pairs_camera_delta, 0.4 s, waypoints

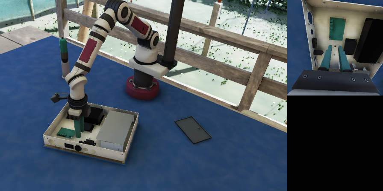R -248 143 1011, -9 80 59, 20 -56 80, 21. Camera 768, 9 -81 -58

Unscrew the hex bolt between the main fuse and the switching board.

position x=+1 y=+0 z=-1 rotation rx=-2.3 ry=+19.5 rz=+14.2
